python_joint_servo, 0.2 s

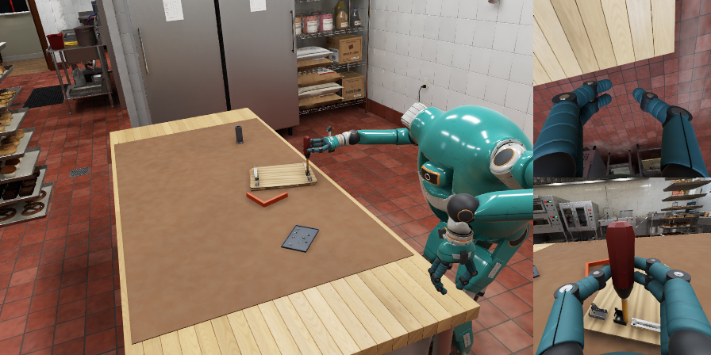R joints -21 37 45 110 135 -24 12, 368 -593 903, 100 -1 -5, -1 -100 -1, 24, tips 0 -20 145, 12 21 146, -12 21 146. L joints 70 105 -47 118 -79 81 -161, 410 399 893, 0 0 -100, -96 27 0, 29, tips 0 24 145, 12 -22 146, -12 -23 146. Torso joints 401. Base. Camera 1092 1060 1669, -26 -85 -45, -94 33 -7
right.servo_j([-0.374, 0.649, 0.788, 1.924, 2.351, -0.417, 0.214])
right.gripper.move(0.024)
right.move_thumb(0.000, -0.020, 0.145)
right.move_index(0.012, 0.021, 0.146)
right.move_middle(-0.012, 0.021, 0.146)
left.servo_j([1.214, 1.838, -0.825, 2.054, -1.375, 1.405, -2.806])
left.gripper.move(0.029)
left.move_thumb(0.000, 0.024, 0.145)
left.move_index(0.012, -0.022, 0.146)
left.move_middle(-0.012, -0.023, 0.146)
torso.move(0.401)
base.move(0.000, 0.000, 0.000)

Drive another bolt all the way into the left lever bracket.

right.servo_j([-0.372, 0.647, 0.784, 1.918, 2.349, -0.420, 0.213])
right.gripper.move(0.009)
right.move_thumb(0.000, 0.006, 0.132)
right.move_index(0.012, -0.001, 0.138)
right.move_middle(-0.012, -0.002, 0.136)
left.servo_j([1.215, 1.836, -0.824, 2.052, -1.373, 1.408, -2.806])
left.move_index(0.012, -0.023, 0.146)
